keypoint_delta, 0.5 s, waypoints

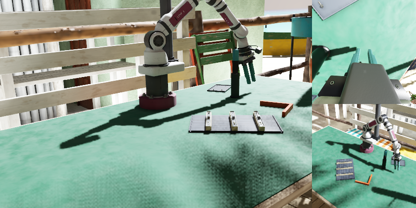R 459 338 1606, 24 97 5, 82 -23 52, 24. Camera 396, -1 26 96, 100 5 0

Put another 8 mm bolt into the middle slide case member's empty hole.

R398506534489497467454514501
